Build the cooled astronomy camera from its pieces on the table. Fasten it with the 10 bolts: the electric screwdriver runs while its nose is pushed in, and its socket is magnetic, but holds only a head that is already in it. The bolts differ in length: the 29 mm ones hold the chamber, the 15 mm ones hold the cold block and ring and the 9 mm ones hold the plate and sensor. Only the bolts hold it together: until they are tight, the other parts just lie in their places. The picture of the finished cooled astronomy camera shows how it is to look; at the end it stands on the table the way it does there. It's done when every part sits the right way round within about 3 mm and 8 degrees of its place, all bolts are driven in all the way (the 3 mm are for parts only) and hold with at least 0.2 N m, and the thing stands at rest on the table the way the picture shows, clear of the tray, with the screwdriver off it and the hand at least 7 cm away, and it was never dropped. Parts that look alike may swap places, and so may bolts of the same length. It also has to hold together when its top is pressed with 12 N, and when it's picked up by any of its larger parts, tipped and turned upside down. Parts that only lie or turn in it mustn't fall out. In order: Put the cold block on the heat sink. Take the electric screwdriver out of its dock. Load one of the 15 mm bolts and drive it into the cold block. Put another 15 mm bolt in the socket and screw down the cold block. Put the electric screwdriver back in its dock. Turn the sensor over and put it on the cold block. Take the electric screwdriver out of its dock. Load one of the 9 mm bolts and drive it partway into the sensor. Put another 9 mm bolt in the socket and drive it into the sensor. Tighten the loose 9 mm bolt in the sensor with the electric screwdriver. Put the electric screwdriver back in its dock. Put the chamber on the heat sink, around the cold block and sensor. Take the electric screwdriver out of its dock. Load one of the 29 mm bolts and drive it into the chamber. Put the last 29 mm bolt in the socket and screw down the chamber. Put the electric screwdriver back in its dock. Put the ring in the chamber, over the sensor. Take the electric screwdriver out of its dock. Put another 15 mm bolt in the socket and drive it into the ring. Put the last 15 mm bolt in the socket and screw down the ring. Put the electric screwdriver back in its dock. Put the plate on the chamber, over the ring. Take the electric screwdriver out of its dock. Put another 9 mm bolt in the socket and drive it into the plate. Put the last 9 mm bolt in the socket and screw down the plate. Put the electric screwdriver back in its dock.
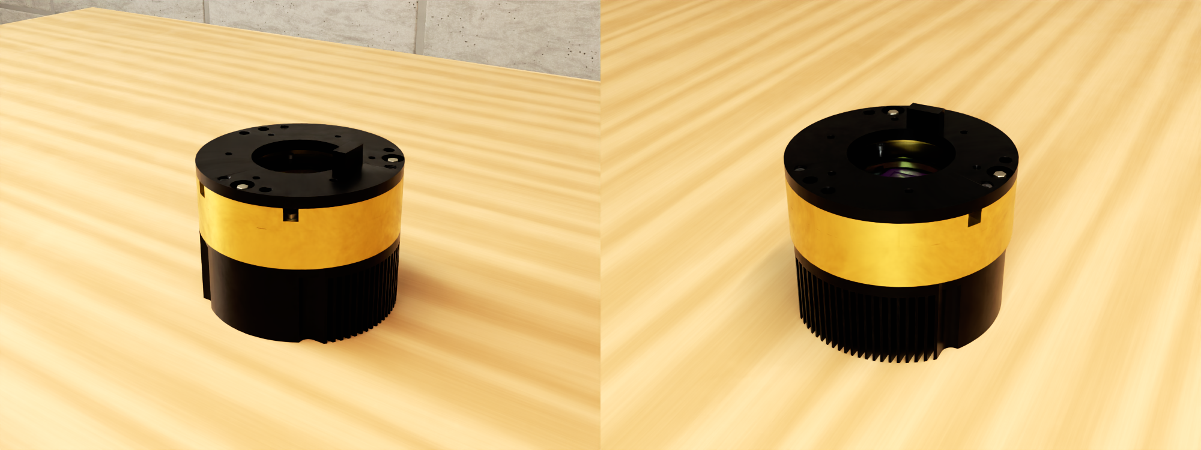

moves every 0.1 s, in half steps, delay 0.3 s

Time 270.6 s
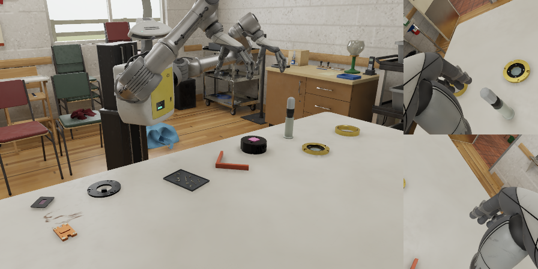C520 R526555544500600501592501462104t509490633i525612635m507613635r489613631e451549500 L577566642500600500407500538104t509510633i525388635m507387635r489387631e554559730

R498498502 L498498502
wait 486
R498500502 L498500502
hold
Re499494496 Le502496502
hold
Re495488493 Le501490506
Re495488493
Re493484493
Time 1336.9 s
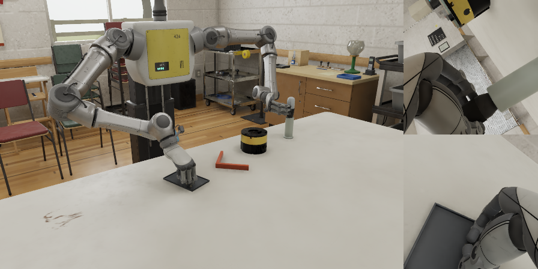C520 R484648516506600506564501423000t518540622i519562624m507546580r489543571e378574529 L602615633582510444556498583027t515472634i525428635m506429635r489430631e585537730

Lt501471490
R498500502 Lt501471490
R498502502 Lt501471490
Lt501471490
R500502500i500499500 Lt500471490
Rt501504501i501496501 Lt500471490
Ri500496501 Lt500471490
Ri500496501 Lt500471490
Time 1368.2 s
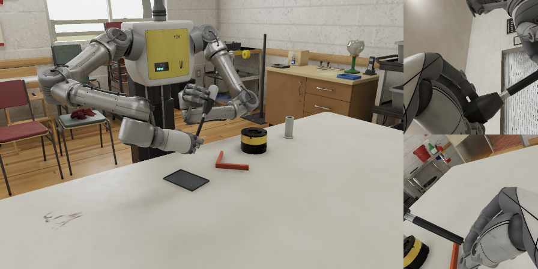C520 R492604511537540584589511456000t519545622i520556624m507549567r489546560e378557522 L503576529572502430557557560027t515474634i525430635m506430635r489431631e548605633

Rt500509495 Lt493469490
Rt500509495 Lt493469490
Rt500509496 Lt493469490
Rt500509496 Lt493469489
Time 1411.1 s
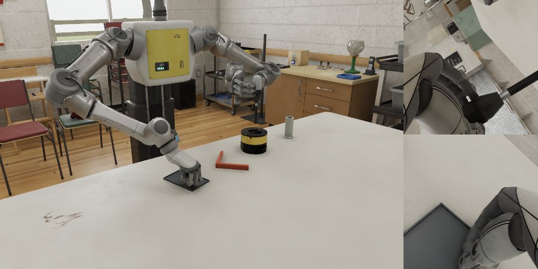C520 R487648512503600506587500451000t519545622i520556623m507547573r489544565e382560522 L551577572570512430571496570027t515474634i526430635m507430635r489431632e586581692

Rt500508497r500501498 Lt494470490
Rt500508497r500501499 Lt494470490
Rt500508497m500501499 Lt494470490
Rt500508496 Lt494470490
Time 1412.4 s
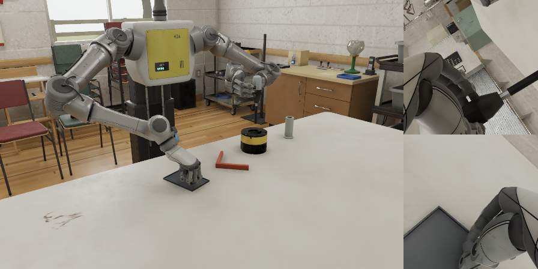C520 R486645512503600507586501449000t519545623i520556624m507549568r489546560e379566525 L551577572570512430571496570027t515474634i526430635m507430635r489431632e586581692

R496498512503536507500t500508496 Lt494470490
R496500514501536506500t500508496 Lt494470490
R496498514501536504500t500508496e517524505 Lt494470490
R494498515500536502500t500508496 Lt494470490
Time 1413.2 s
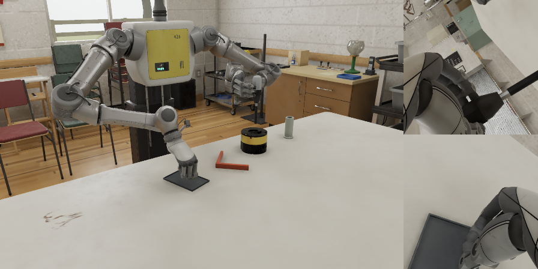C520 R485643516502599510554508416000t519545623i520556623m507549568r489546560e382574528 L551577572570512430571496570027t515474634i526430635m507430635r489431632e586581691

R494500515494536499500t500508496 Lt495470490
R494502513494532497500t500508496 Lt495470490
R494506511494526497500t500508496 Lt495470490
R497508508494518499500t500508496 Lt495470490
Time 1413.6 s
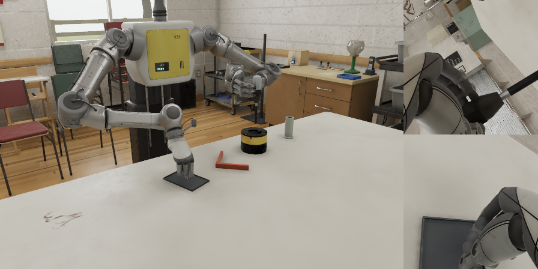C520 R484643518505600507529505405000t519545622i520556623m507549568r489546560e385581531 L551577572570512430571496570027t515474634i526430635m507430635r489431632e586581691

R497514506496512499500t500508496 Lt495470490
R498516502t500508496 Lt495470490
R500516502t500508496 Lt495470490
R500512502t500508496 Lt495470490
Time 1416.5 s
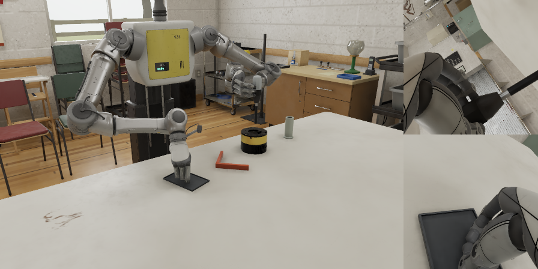C520 R483648520508600501508500400000t518541622i519560623m507549568r489546561e389590536 L551577572570512430571496570027t515474634i526430635m507430635r489431632e586581692

Rt500502500m499501504 Lt495469490
Lt495469490
Rm500500502 Lt495469490
R500494502i499500501m500500502r500500501 Lt495470490
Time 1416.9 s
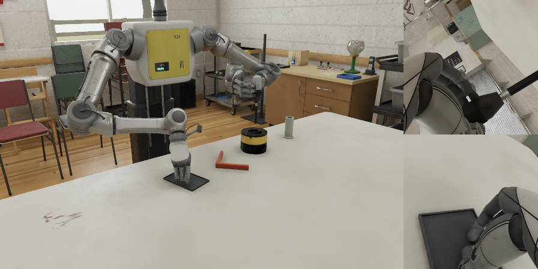C520 R483648520508600501508500400002t518537622i519564623m507548576r489543570e389590536 L551577573570512430571496570027t515474634i526430635m507430635r489431632e586581692

R500488502 Lt495470490
R500482502502498502500i500498500m500500502e506486489 Lt496469490
R498476500503494509500 Lt496469490
R500472498505486517500i500497499m500499501 Lt496469490
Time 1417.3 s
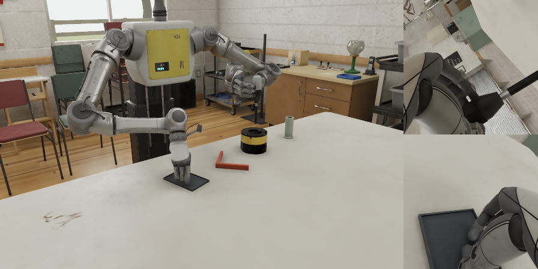C520 R483647521508600501508500400002t518539622i518565624m507548578r489543571e389590536 L551577572570512430571496570027t515474634i526430635m507430635r489431632e586581692

R504472499510478528500i500499500m500499501 Lt496470490
R508476499513468536500i500498500 Lt496470490
R510480500518458543500m500500501 Lt496470490
R510482502521454548500 Lt496469490
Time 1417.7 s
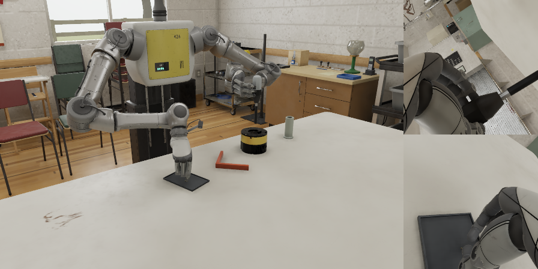C520 R483642520495600505517506402000t518539622i519563624m507547579r489543571e393584531 L551577572570512430571496570027t515474634i526430635m507430635r489431632e586581692

R510484502523454548500e570446468 Lt496469490
R510486502526452544500 Lt496469490
R510486500528452541500 Lt496470490
R510490502530450539500 Lt496470490
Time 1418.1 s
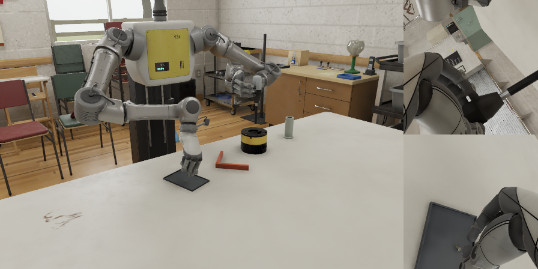C520 R484639521464593511539526412000t518539622i519563624m507547580r489543571e402576525 L551577572570512430571496570027t515474634i526430635m507430635r489431632e586581692

R508492501533450537500t500501500 Lt496469490
R506492503535450534500 Lt496469490
R506494503536450530500 Lt496469490
R504494503538450526500 Lt496469490
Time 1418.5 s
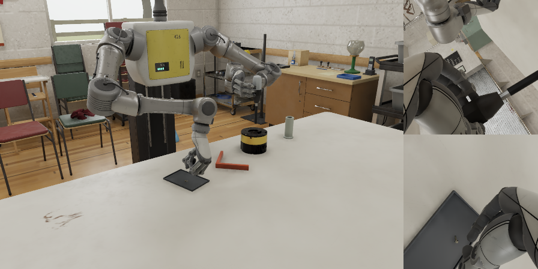C520 R485636521434574510554557438000t518539622i519563624m507547580r489543571e415567521 L551577572570512430571496570027t515474634i526430635m507430635r489431632e586581691

R503496505543450525500 Lt496469490
R501498504543452521500 Lt496469490
R501498504546452517500 Lt496469490
R501498504548452514500 Lt496469490
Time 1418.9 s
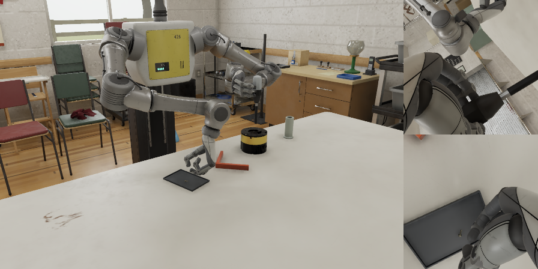C520 R485635521416554499554583484000t518540622i519563624m507547580r489543571e429562522 L551577573570512430571496570027t515474634i526430635m507430635r489431632e586581691

R501500504549452510500 Lt496469490
R500502502550454504500 Lt496469490
R500502502553454500500 Lt496469490
R498504502553456496500e526502512 Lt496469490
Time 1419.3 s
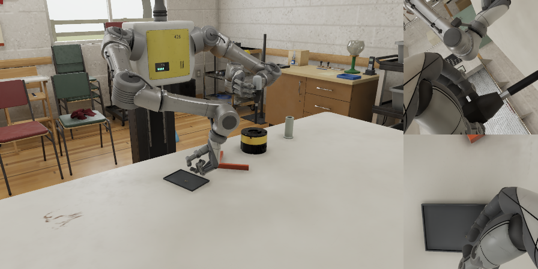C520 R486635521413547486541585532000t518540622i519563624m507547580r489543571e437563525 L551577573570512430571496570027t515474634i526430635m507430635r489431632e586581691

R495504503554458490500e525488506 Lt496469490
R498504502553460484500 Lt496469490
R498506500554460480500 Lt496469490
R496510499552460476500 Lt496469490r501506498
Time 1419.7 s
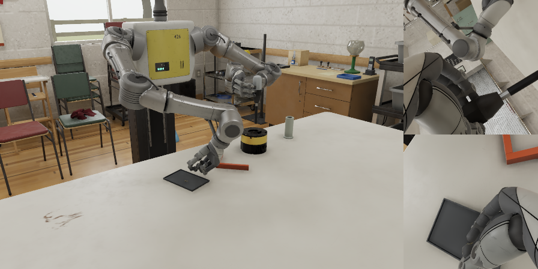C520 R486636521421557479526563573000t518540622i519563624m507547580r489543571e442562526 L551577573570512430571496570027t515474634i526430635m507430635r489431632e586581692

R494512497551462471500 Lt496469490
R492512497545468469500 Lt496469490
R492514497541472468500 Lt496469490r500505498
R494512497533476473500e500502500 Lt496469490
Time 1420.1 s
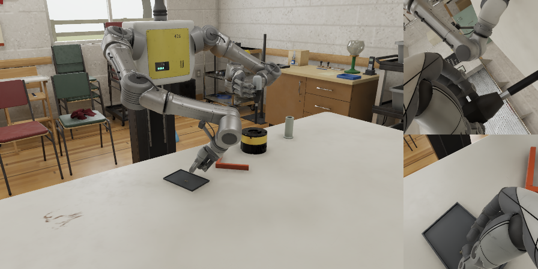C520 R487639521436575482511531594000t518540622i519563624m507547580r489543571e442564527 L551577573570512430571496570027t515474634i526430635m507430635r490431632e586581692

R496508499521484481500e507490497 Lt496469490
R498502500512492490500 Lt496469490
Lt497469490
R496498501 Lt497469490
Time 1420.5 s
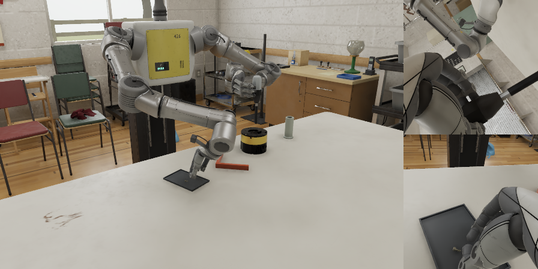C520 R487643521457590496494502600000t518540622i519563624m507547580r489543571e439566526 L551577572570512430571496570027t515474634i526430635m507430635r490431631e586581692

Lt497469490
Lt497469490
Lt497469490
Lt497469490
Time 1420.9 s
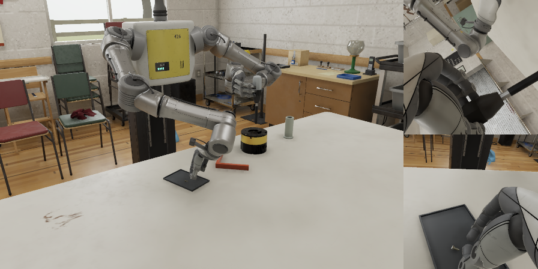C520 R487643521459591497493500600000t518540622i519563624m507547580r489543571e439565526 L551577573570512430571496570027t515473634i526430635m507430635r490431631e586581692

Lt497469490
Lt497469490
Lt497469490
Lt497469490
Lt497469490
Lt497469490
Lt497469490
Lt497469490
Lt497469490
Lt498469490m499509496
Lt498469490
Lt498469490
Lt498469490r499504499
Lt498469490
Rt500499500 Lt498469490
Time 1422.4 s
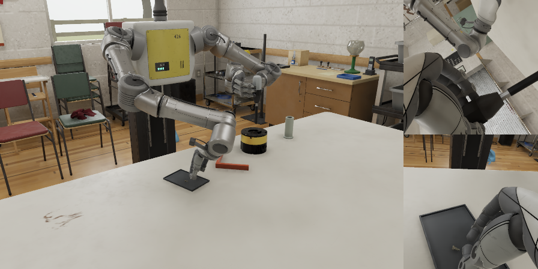C520 R487643521458591497493500600000t518540622i519563624m507547580r489543571e439565526 L551577573570512430571496570027t515474634i526430635m506430635r490431631e586581692

R493502503500496498500 Lt498469490r500505498
R488506502500492498500 Lt498469490
R482510501500490500500 Lt498469490
R480512499500490500500 Lt498469490r500504499
R486514500 Lt498469490
R492514501498496500500 Lt498469490
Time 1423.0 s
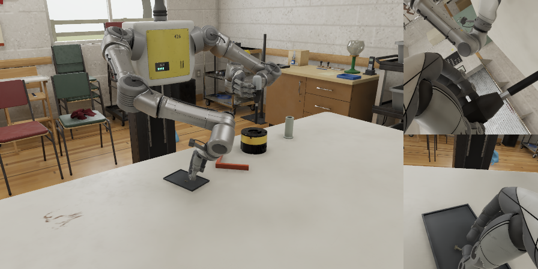C520 R485644521459591495488500599000t518539622i519563624m507547580r489543571e438566526 L551577573570512430571496570027t515473634i526430635m506430635r489431631e586581692

R496512501 Lt498469490
R498506502 Lt498469490
Lt498469490
Lt498469490i497514496
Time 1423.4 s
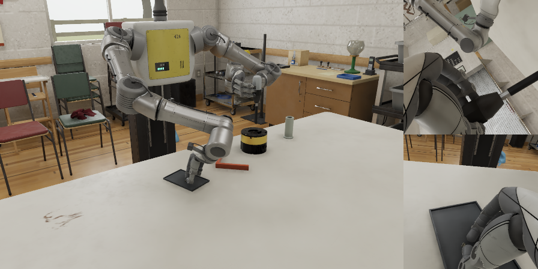C520 R484647520459591493484500599000t518539622i519563624m507547580r489543571e438567527 L551577573570512430571496570027t515473634i526430635m506430635r489430631e586581692

Ri500500499 Lt498469490
Lt498469490
Lt498470490i499516495
Lt498470490
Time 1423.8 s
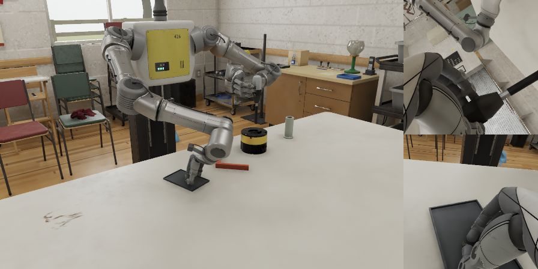C520 R484648520459591493484500599000t518539622i519563624m507547580r489543571e438568527 L551577573570512430571496570027t515473634i524429635m506430635r489430631e586581692

Lt498470490
R496500501 Lt498470490
Lt498470490
R498502502 Lt498470490
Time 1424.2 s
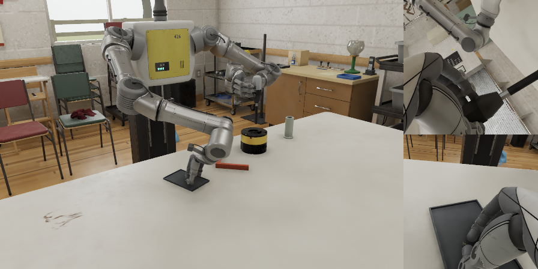C520 R484648520459591493484500599000t518539622i519563623m507547580r489543571e438568527 L551577573570512430571496570027t515473634i525429635m506430635r489430631e586581692

Rt500503500i500497500 Lt498470490
Rt501504500i501496500 Lt498470490
Lt498470490
Rt501504500i501496500 Lt498470490
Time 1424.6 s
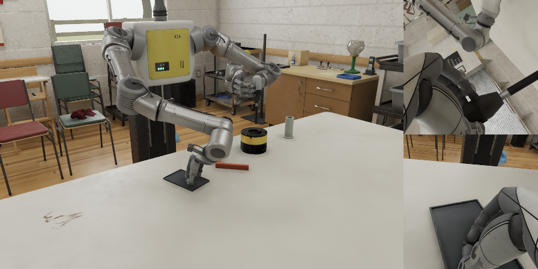C520 R483648520459591493484500599000t518539622i519562623m507547580r489543571e438568527 L551577573570512430571496570027t515473634i525429635m506430635r489430631e586581692

Rt501504501i500496501 Lt497470490
Rt500501500i499500500 Lt497470490
Rt500504499i500497499m500500499r500500499 Lt497470490
Rt501508497i501493496m500500496r500500497 Lt497470490
